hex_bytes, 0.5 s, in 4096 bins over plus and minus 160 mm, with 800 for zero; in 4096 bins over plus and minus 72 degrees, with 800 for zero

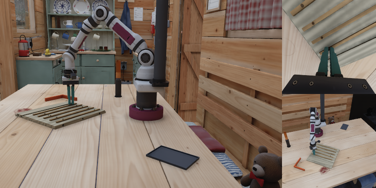R -367 355 1340, 0 100 0, -93 -1 -36, 5. Camera 1149, 1 22 98, 100 -2 0

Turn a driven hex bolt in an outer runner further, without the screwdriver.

7FC7FC8008067FD7CEFFF
